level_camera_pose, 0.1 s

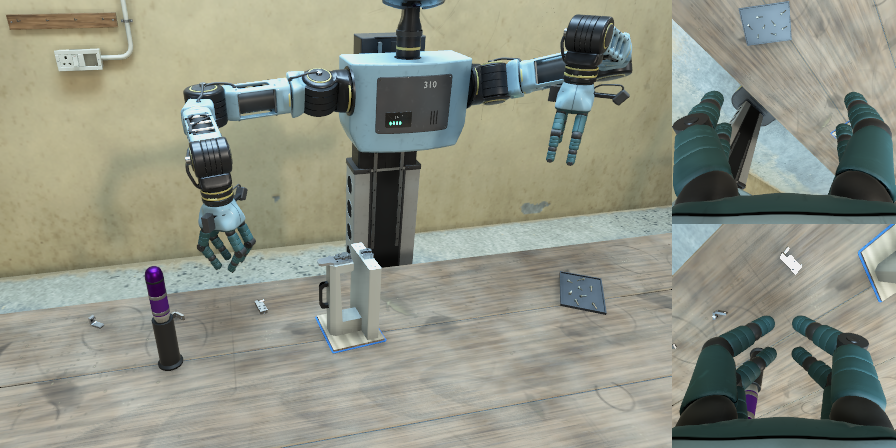R -215 540 882, 5 100 2, 93 -4 -36, 16, tips 19 -16 131, 19 16 130, -19 16 131, -19 -16 131. L 470 346 1007, 0 100 0, -46 0 -89, 112, tips 19 66 131, 19 -66 131, -19 -66 131, -19 66 131. Base. Camera 709, 0 46 89, 100 0 0
R446635470505600502593496464016t500500500i500500500m500500500r500500500 L618587502500600500454500411112t500500500i500500500m500500500r500500500 B500500500

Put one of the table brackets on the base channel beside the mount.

R439639471504600501576498435017i500501500m500501500r500499500
